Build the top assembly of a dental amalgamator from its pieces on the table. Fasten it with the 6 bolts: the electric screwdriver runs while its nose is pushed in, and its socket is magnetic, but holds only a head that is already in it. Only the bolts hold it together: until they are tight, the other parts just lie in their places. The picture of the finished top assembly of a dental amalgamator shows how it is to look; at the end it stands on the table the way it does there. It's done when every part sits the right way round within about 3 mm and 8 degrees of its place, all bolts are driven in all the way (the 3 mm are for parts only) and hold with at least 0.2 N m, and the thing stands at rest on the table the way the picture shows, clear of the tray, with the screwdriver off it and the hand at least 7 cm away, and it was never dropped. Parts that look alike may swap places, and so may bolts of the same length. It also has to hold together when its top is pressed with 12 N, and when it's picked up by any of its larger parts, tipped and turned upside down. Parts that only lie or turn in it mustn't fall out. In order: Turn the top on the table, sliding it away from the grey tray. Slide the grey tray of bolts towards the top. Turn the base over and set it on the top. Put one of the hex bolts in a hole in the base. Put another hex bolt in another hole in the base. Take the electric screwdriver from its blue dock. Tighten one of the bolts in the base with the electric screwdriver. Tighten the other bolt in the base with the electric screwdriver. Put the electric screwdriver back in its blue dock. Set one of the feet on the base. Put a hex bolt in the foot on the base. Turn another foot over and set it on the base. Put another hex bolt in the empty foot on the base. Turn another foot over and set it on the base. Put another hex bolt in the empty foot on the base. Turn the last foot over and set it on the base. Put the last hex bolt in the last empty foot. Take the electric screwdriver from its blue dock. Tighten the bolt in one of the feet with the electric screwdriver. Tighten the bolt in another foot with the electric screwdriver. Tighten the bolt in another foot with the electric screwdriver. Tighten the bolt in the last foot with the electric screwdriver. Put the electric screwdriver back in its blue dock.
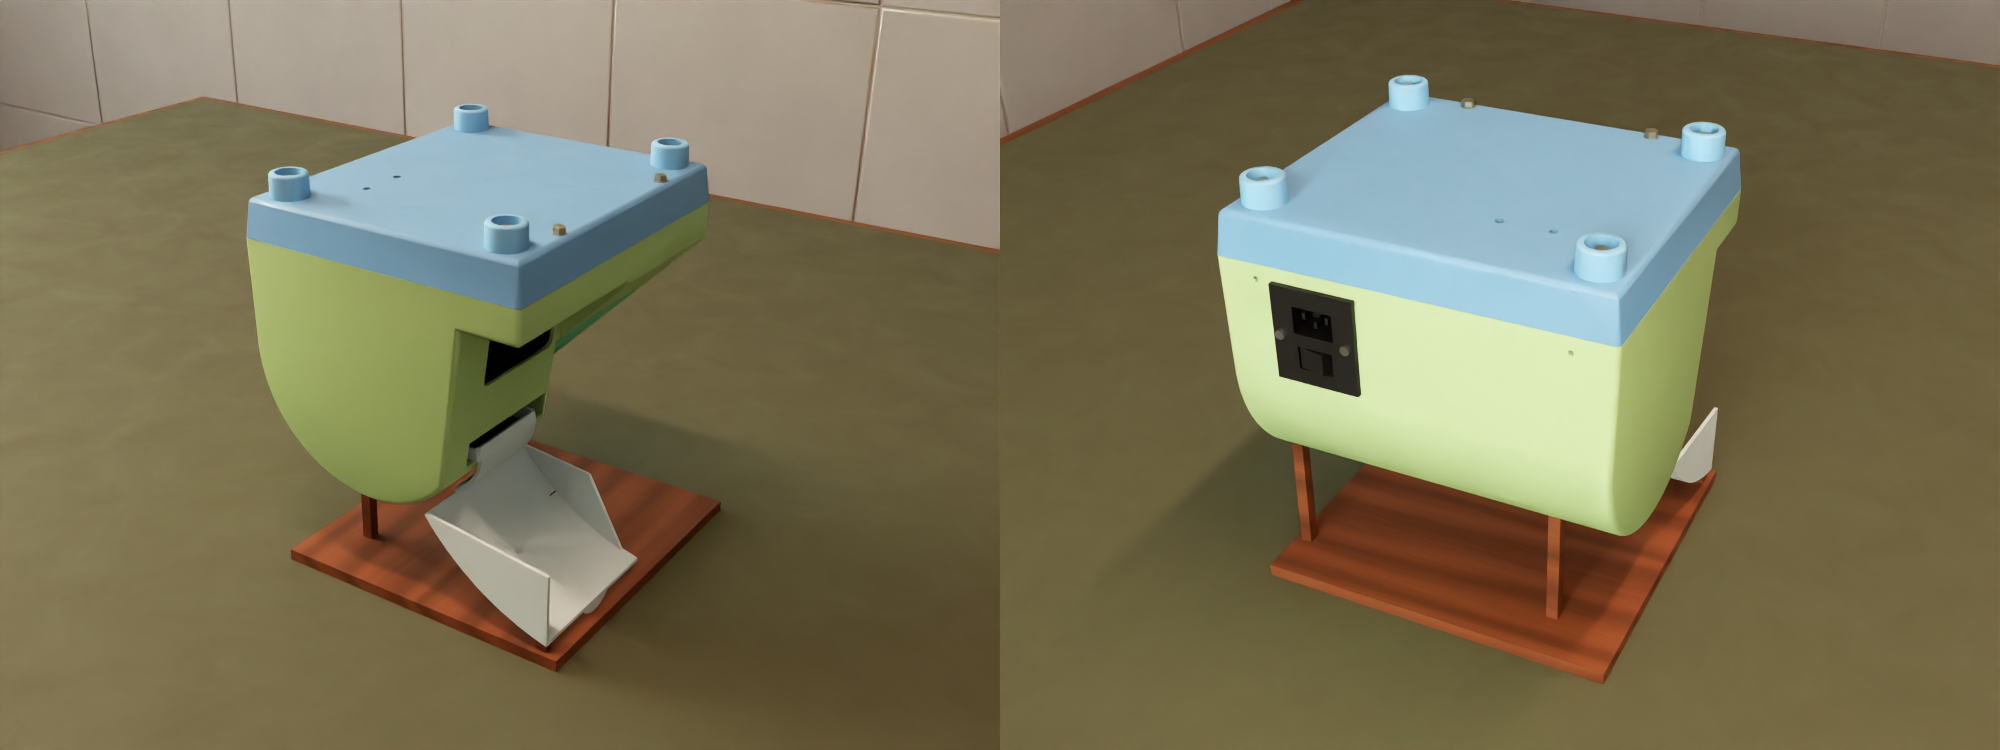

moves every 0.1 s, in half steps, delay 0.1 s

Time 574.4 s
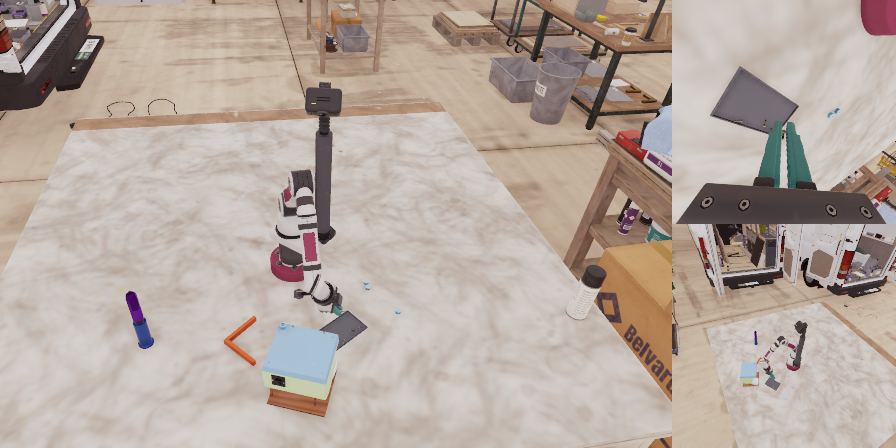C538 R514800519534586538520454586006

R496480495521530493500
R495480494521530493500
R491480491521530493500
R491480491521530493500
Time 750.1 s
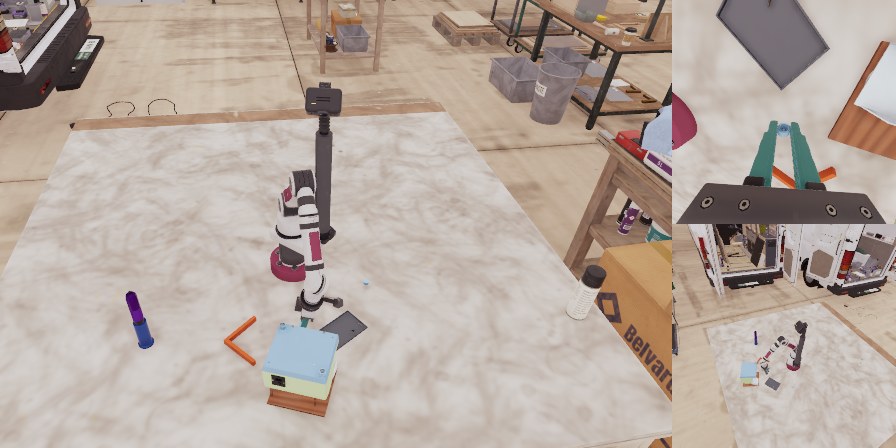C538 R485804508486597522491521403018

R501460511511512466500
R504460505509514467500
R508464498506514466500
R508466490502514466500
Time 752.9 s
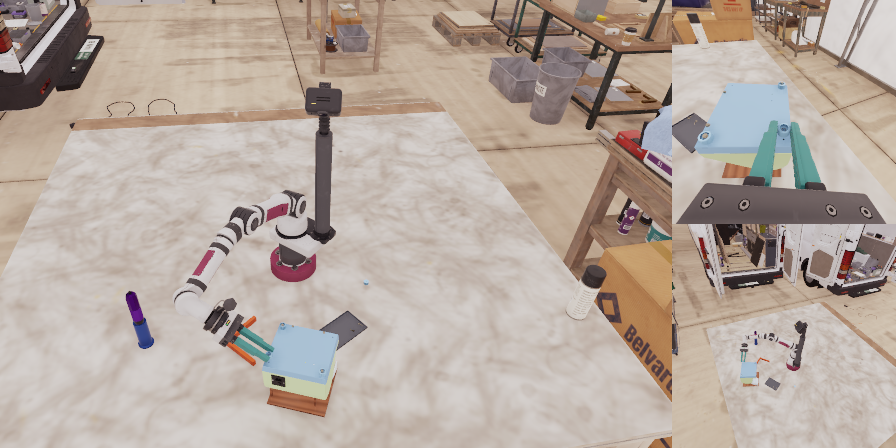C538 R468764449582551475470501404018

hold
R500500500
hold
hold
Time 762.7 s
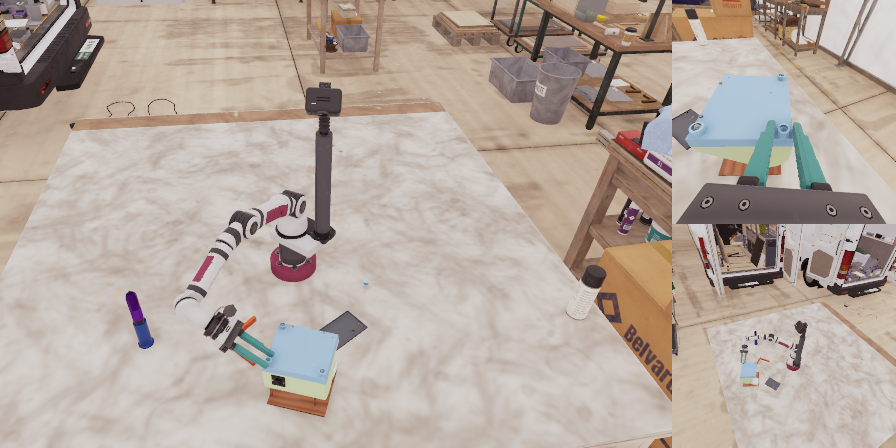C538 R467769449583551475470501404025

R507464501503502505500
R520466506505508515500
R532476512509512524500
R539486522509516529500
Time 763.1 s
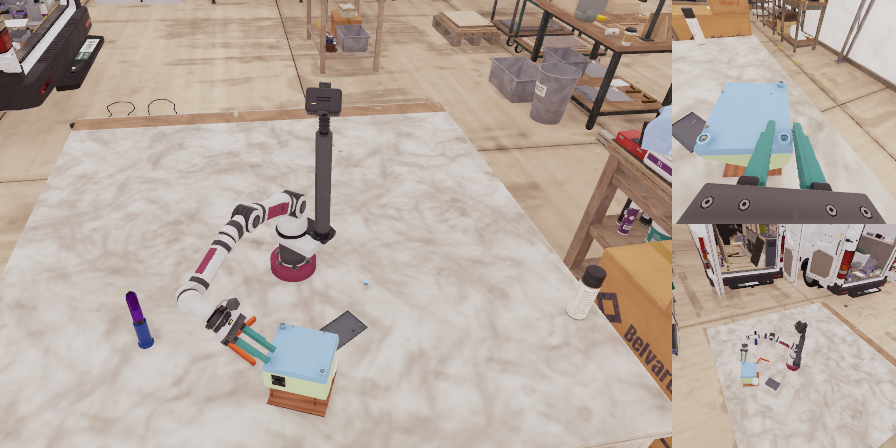C538 R469764449579555474468501405025

R542496534508516532500
R541504547508518532500
R541508560505518531500
R542510573503516530500
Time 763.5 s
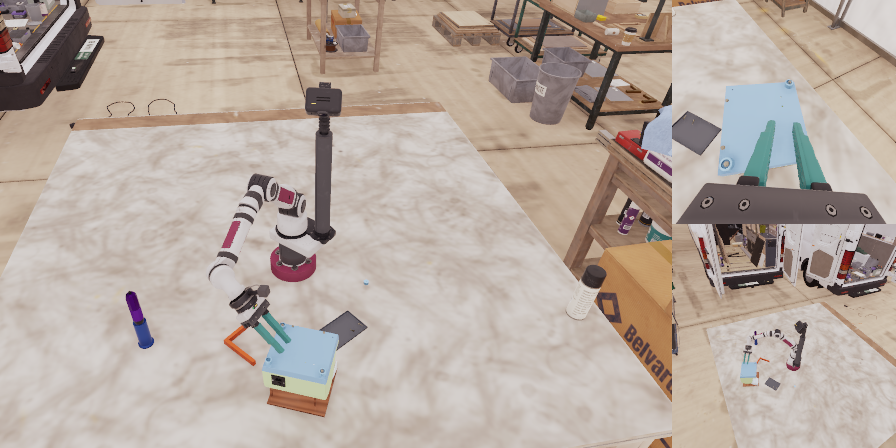C538 R478762456561573468456498410025

R546512580502514528500
R551516582504510522500
R556518580508504516503
R565524576512500512500
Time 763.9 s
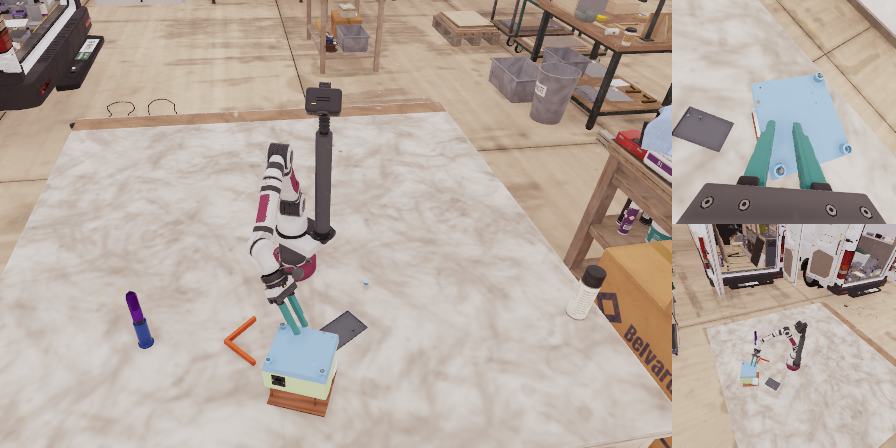C538 R488765472541583463447488416025

R569534569516498510495
R563550566517498514500
R554562561518500516490
R545568554516502517500
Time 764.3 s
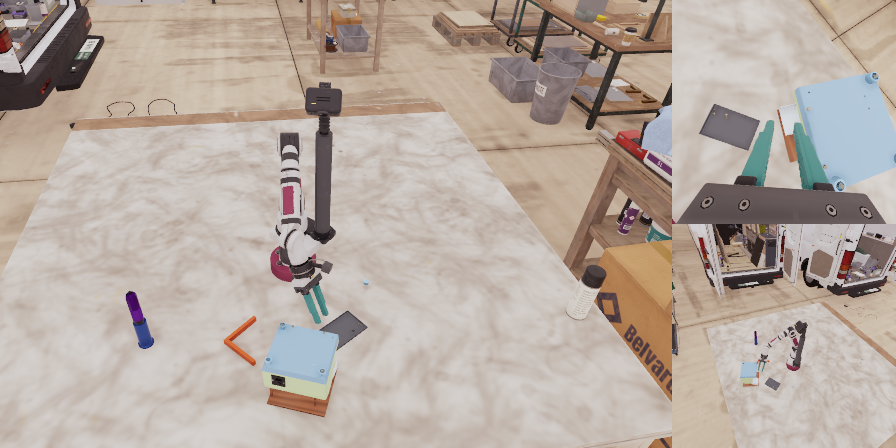C538 R502773488532590470448490415028

R539570551515502519500
R541574547515500519500
R546576547519500518500
R550576552523500516496
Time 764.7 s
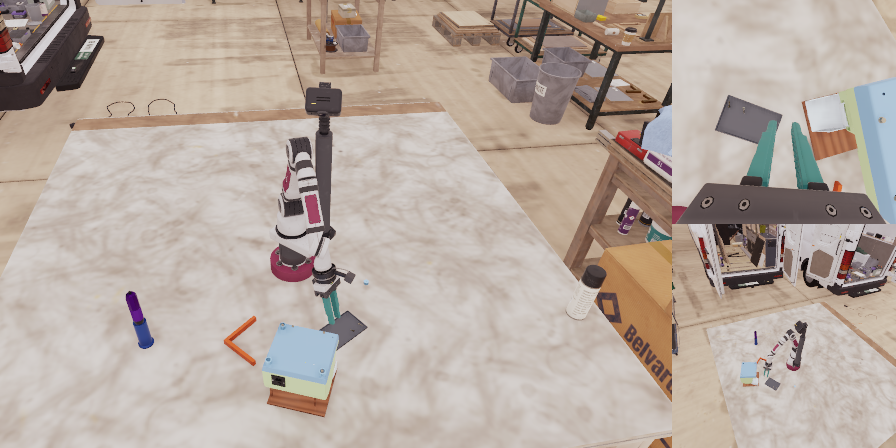C538 R511788499518596480448492415018

R549574554523500516500
R545568550520502515500
R536560541516502515500
R528552531511502510500
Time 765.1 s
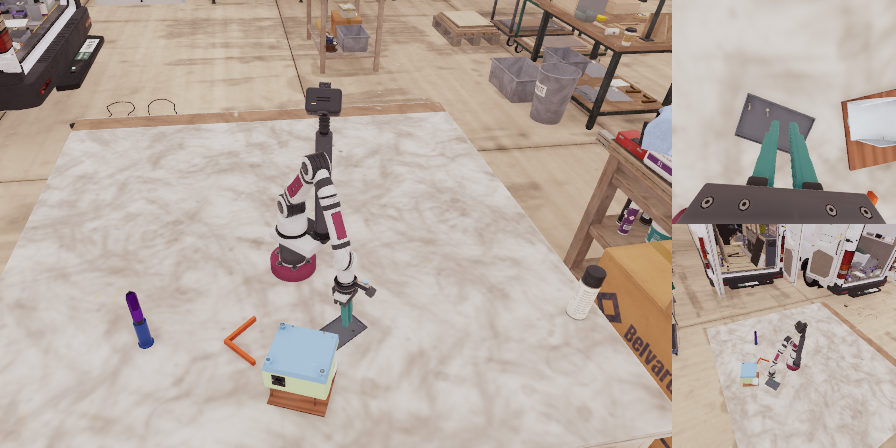C538 R521804510505600495448499415014

R518542520507502506500
R508530512
R503520505
hold
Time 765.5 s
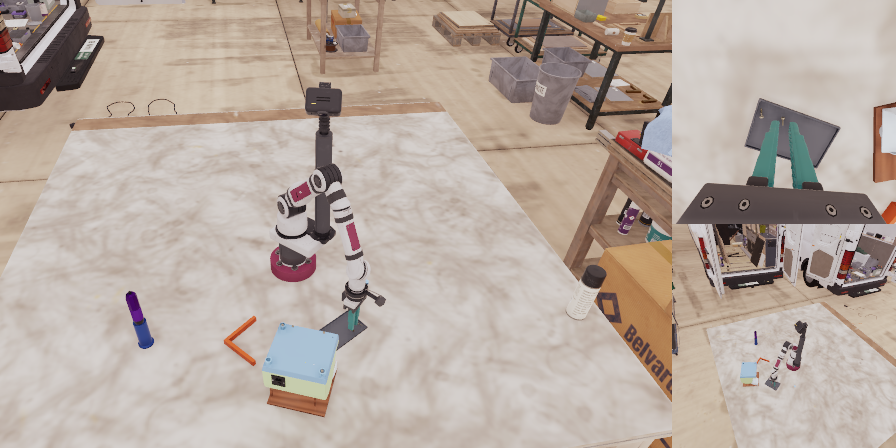C538 R525813515498600501447500415014

hold
hold
hold
hold
hold
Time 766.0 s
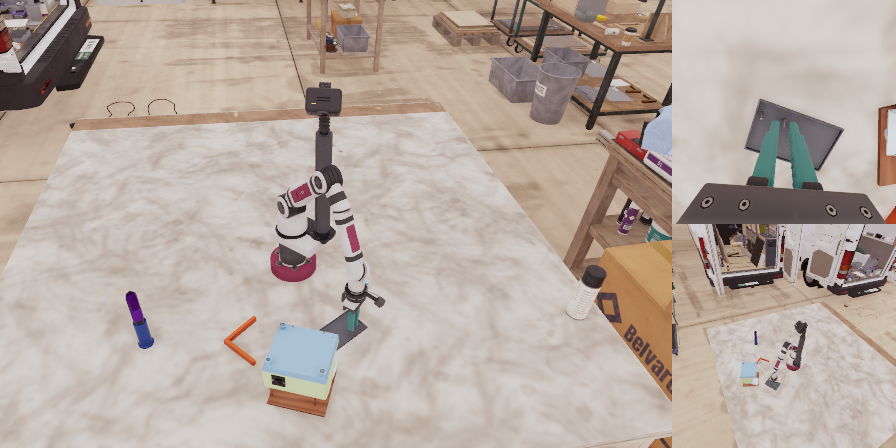C538 R525814515499600501447500415014

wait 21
R500500500500500500503
R500504500500498500500
R500510500500494500500
R500514500500492500495
R502514499500490500493
R502514499500492500500
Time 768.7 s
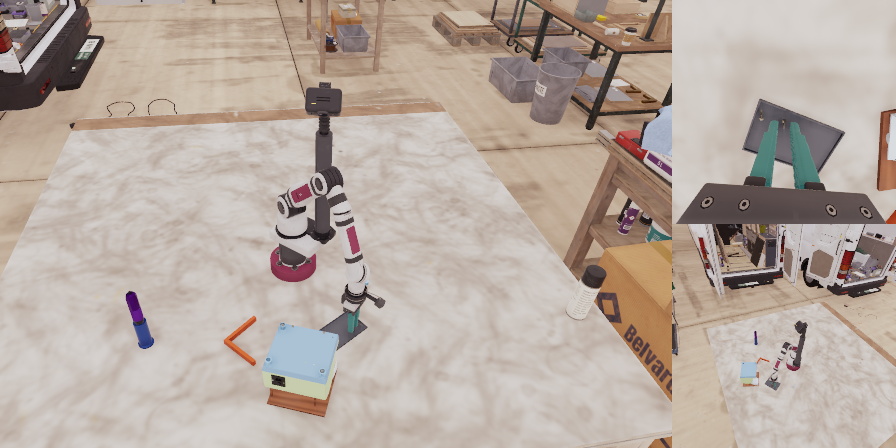C538 R525816515499600501450500413017

R501514502
R499512503
hold
R500504500
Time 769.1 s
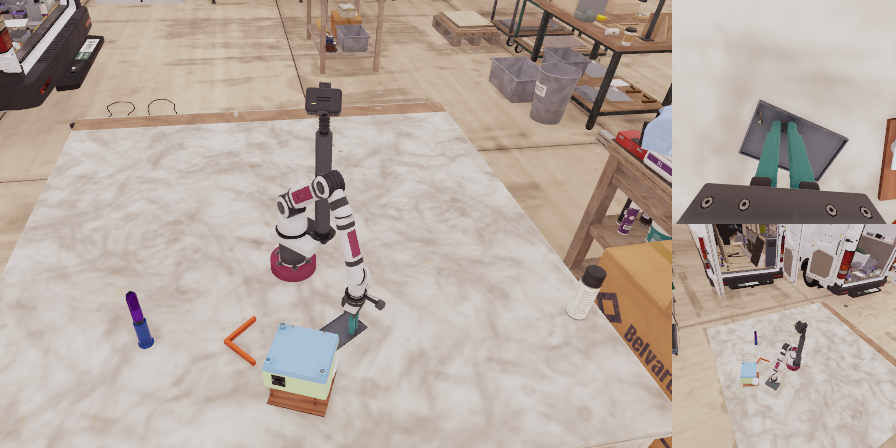C538 R525819515499600501453500412010

hold
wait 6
R500502500500498500490
hold
hold
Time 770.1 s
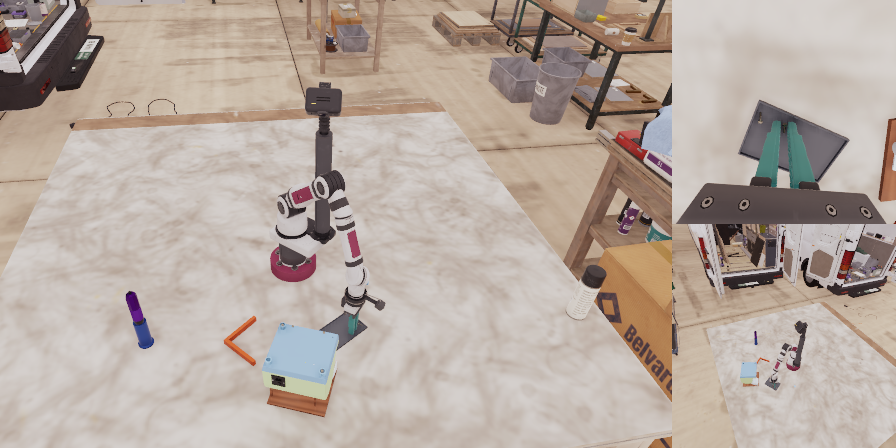C538 R525819515499600501454500411010

hold
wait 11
R500498500500502500500
R500490500500506500500
R498484501500508500500
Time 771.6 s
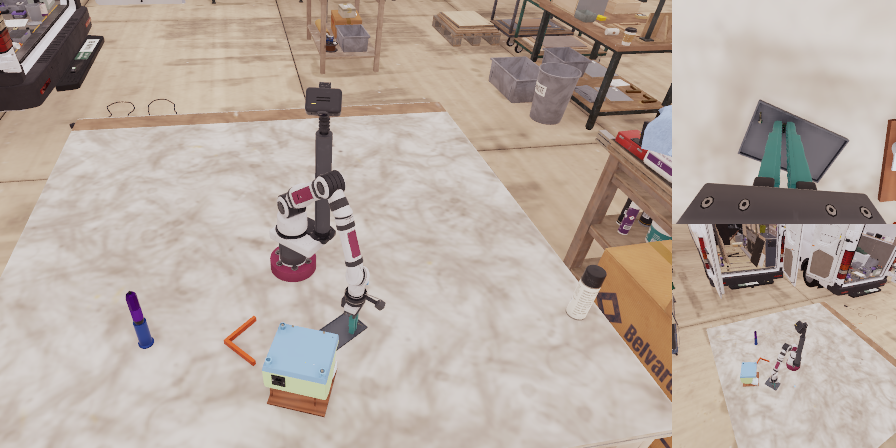C538 R525819515499600501453500411006

R493486503500508500500
R491494504500508500500
R490506507
R493514508501502502500
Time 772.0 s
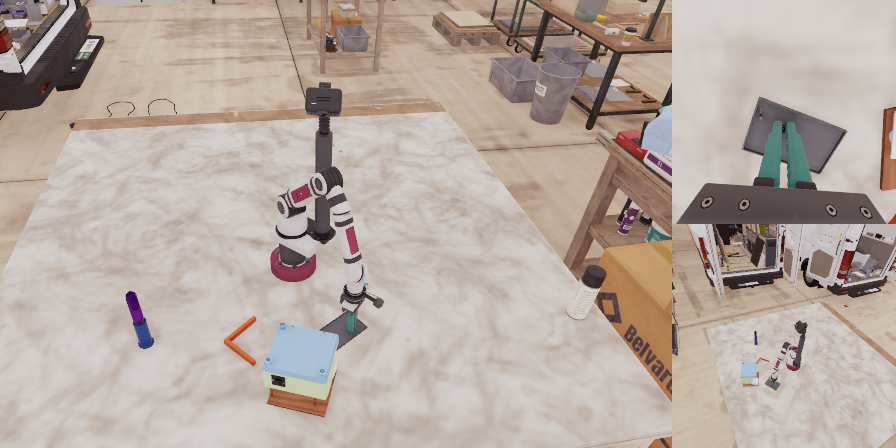C538 R524817516499600501448500414006

R497512503
R499508498
hold
R500500500500500500514
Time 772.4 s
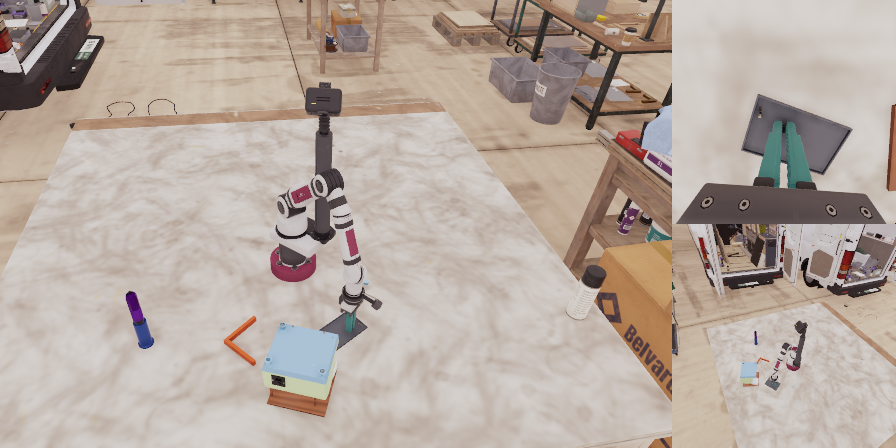C538 R523819516498600501447500415006

R500500500500500500507
R500500500
hold
R502494499
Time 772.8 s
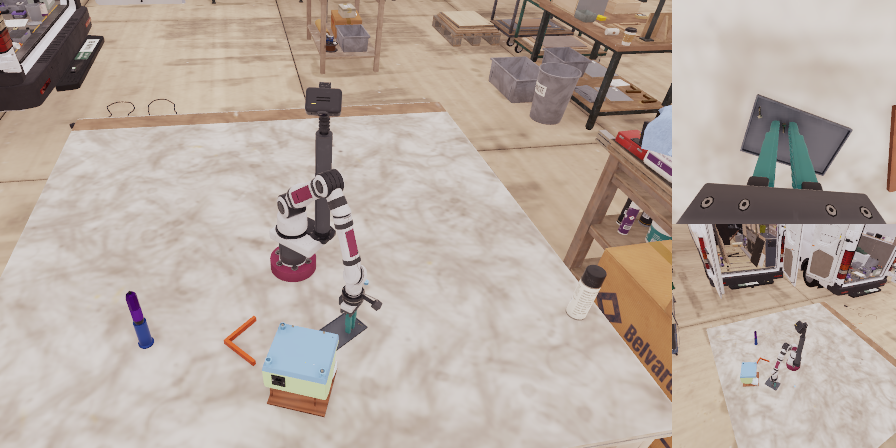C538 R523819516498600501447500415013

R505484497
R509476496
R510478493
R508486494
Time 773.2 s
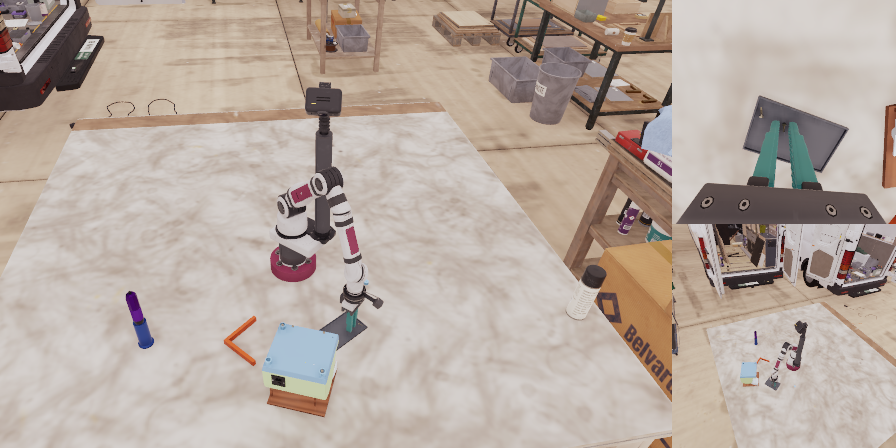C538 R524816516499600501447500415013

R505494497
hold
hold
hold
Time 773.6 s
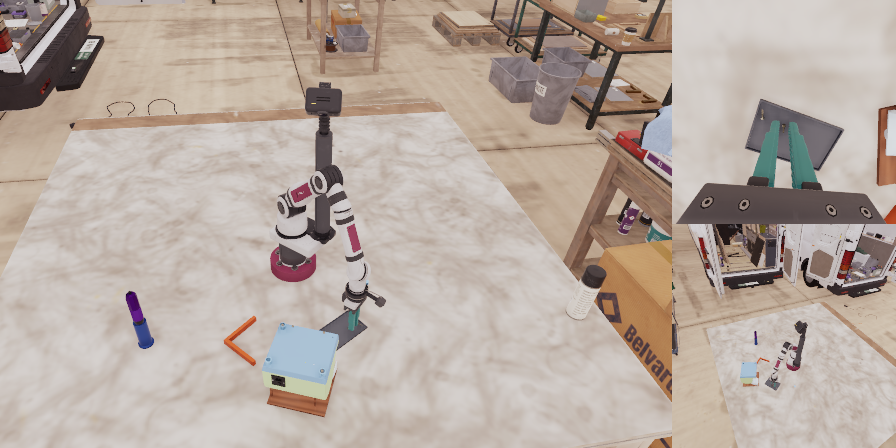C538 R525814515498600501447500415013

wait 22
R500502500500500500503
R500510500500498500500
R501518502500494500496
R501520502500494500500
R501518502499496498500
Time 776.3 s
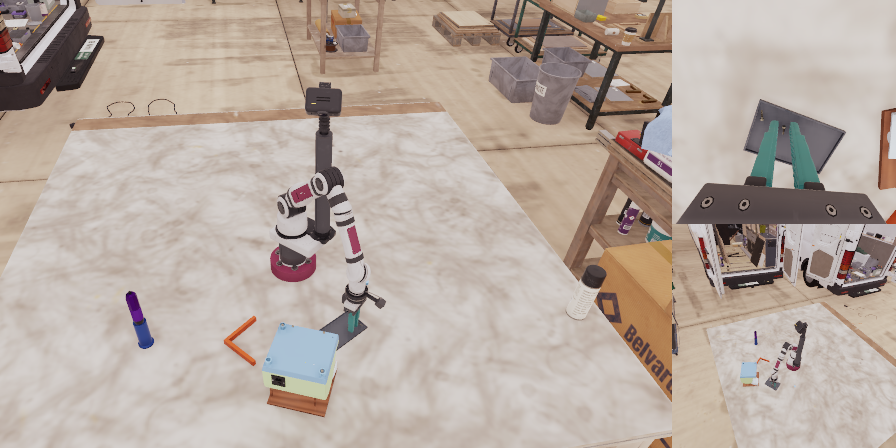C538 R525816515498600501449500414016

R500514500
R499508498500498500500
hold
R500502500
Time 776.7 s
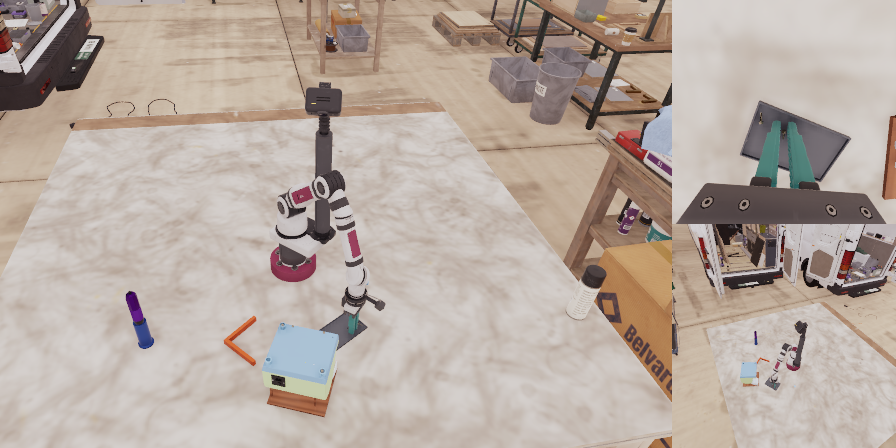C538 R525819515499600501451500413010

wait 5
R500502500500500500490
hold
hold
hold
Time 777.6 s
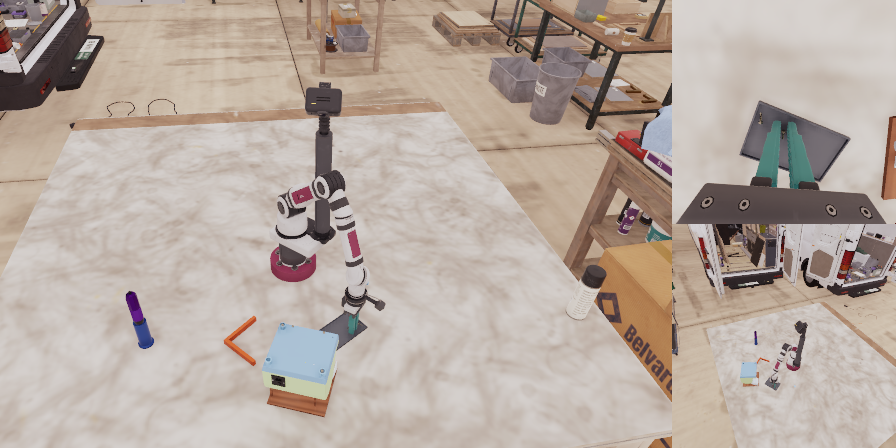C538 R525819515499600501451500413006

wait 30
R500496500
R500478500501500497500
R498460496501500493500
R495454494500498487500
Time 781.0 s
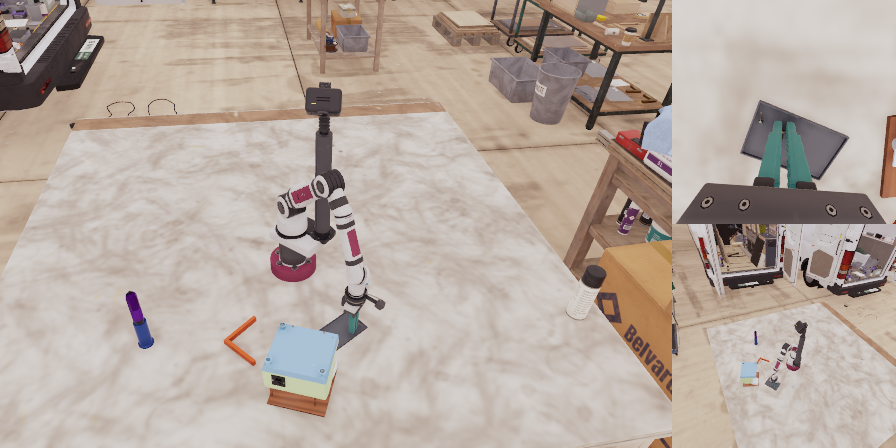C538 R525817515500600501451501413006

R491458489502496479500
R486464484498496477500
R482468480494496477500
R478468475490496478500
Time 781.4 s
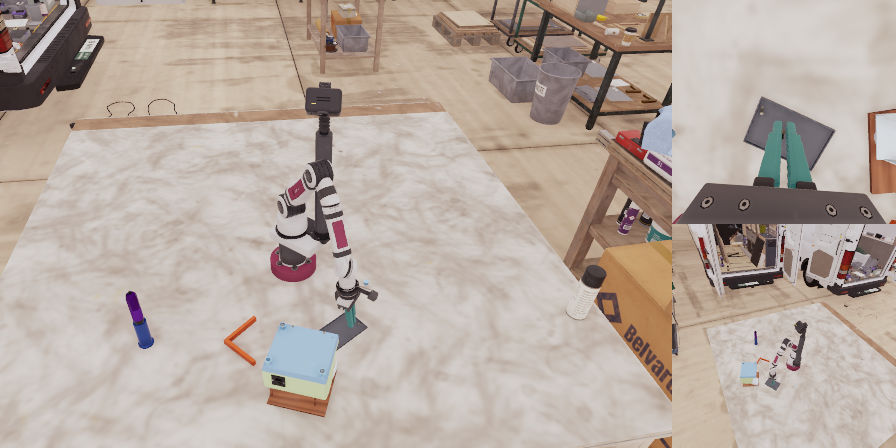C538 R524808513514599501454507412006

R474468472489498481500
R471472469489498481500
R471474469489498481500
R471472471489498481500
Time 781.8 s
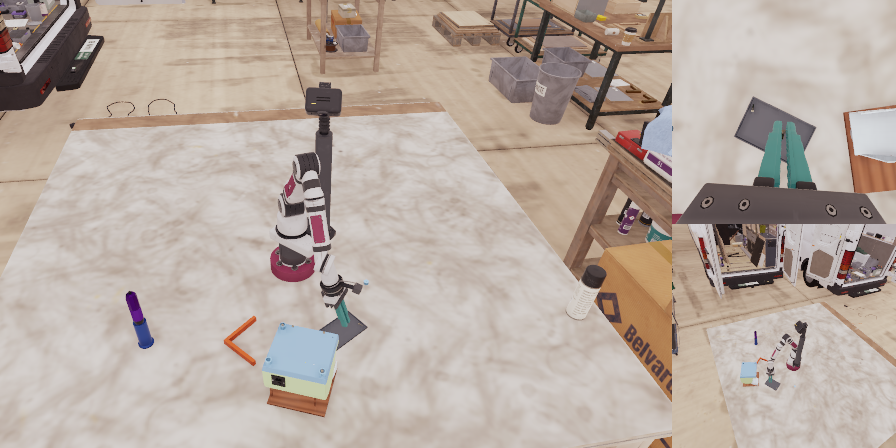C538 R518801507530595494456508410006

R473470470489498481500
R473462466487498477500
R474450462485498472500
R469434457484498470500
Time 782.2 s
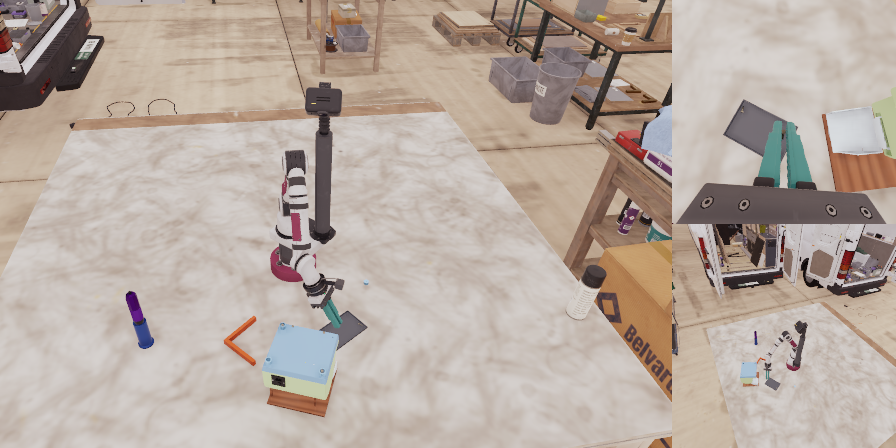C538 R512794500545588486459507409006

R462424456484498470500
R455420459486500469500
R449418462487500471500
R445422457489498472500
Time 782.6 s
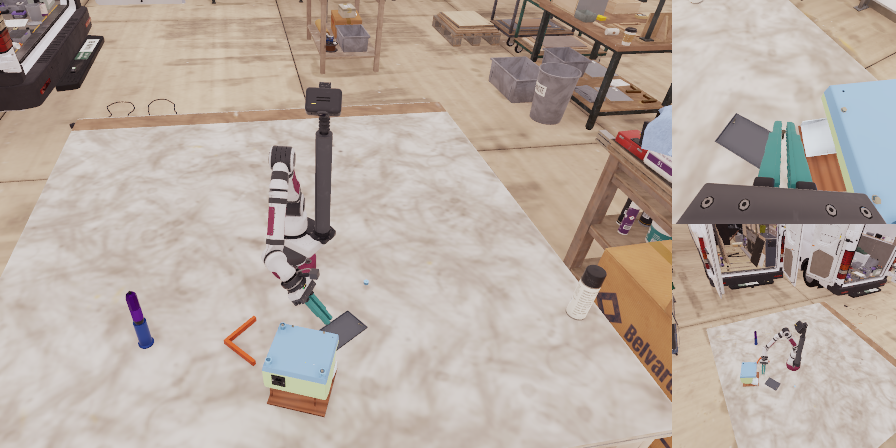C538 R504778491564573477460506408006

R442428450492496473500
R439440438493494475500
R441454428491492476500
R441466419487494473500
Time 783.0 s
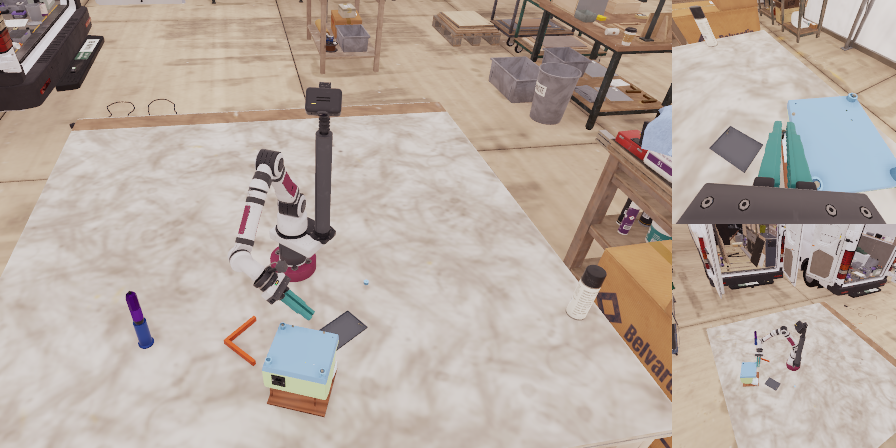C538 R491762480578558475464507407006

R442474417486496474500
R445482418486498474500
R448488420485500472500
R454494433486502474500
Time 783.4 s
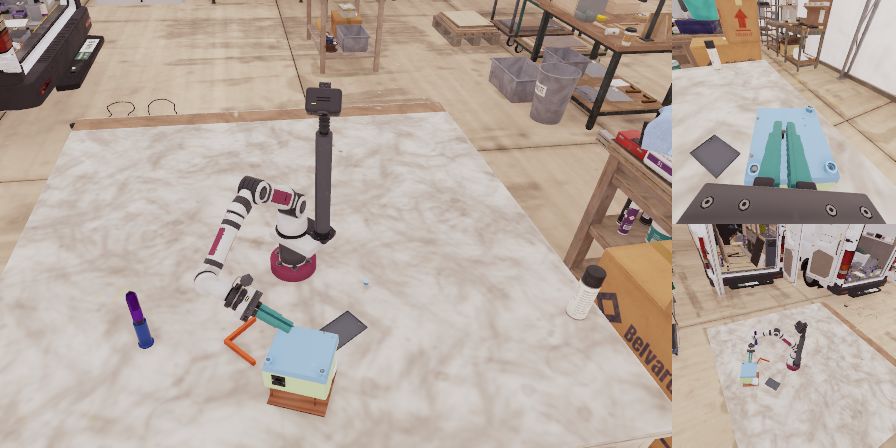C538 R478756463588539474470505405006

R458502447487504477500
R466512460492504482500
R479520474493502485500
R490524487
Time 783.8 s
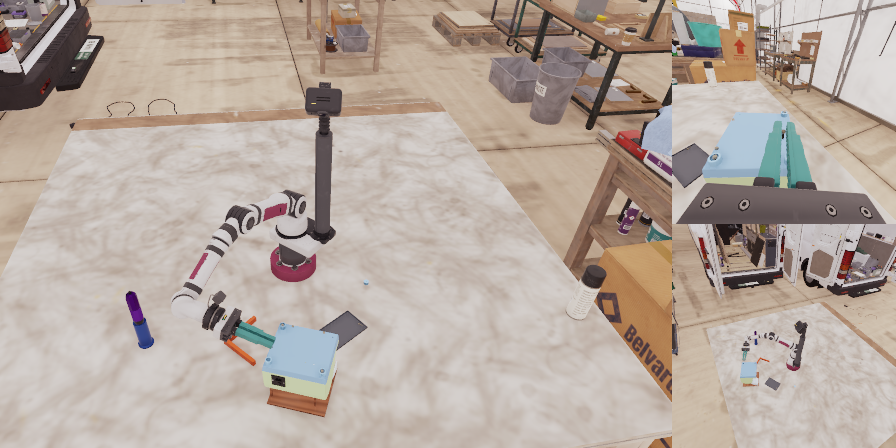C538 R469755451593521471470501405006

R497522495498500496500
R501514497
hold
hold
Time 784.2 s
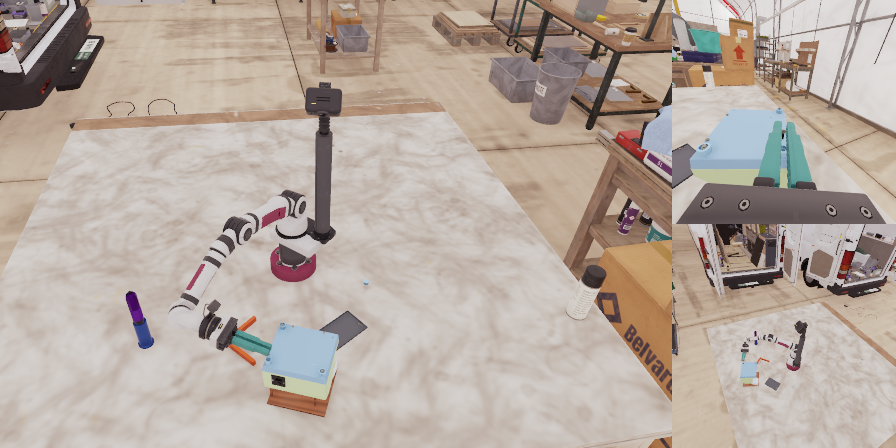C538 R468759449594516470470500405006

hold
hold
R500500500
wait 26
R498504501
R496514500
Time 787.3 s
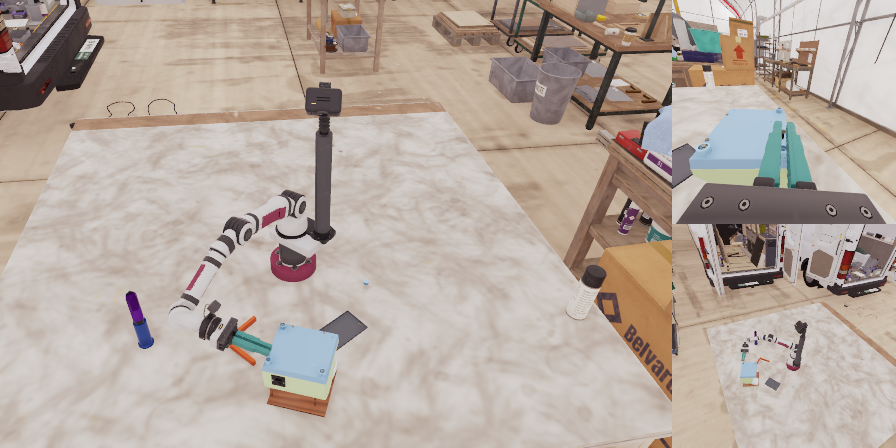C538 R468759449594517471470500405006

R496522500
R497522499
R500516500
R500510500
